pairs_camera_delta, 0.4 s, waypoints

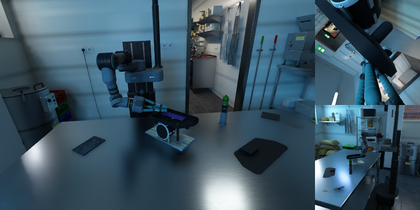R 47 24 936, 98 17 10, -19 91 36, 10. Base. Camera 512, -5 -93 -37

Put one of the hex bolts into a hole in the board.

position x=+1 y=+1 z=+0 rotation rx=-0.1 ry=-0.1 rz=-0.1 grip=+15 | base forward=+0 left=+0 turn_left=+0.0
